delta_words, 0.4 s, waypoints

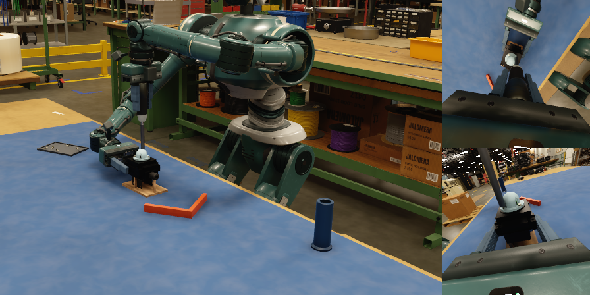R -233 560 1603, 66 14 -74, -75 0 -67, 72. L -214 379 1604, 0 100 0, 66 0 75, 34. Base. Camera 1377, 1 30 96, 100 -2 0

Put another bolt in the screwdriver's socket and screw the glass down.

R left 1 tipaway 0 close 10 L right 1 down 6 away 1 tipaway 0 close 34 B500500500
